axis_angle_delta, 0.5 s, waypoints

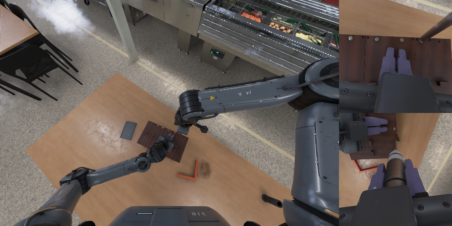R 370 -69 335, 0 0 -100, 96 -27 0, 34. L 356 -9 174, 55 -34 -77, -52 -85 0, 8. Base. Head 0 68. Camera 217 0 935, 38 0 -93, 0 -100 0

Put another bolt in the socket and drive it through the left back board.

right position: 0.6 0.3 2.7; rotation: 0.74 0.37 0.56 2.7; gripper: 0.0
left position: 0.0 0.0 -0.1; rotation: 0.61 0.79 -0.06 0.1; gripper: 0.9
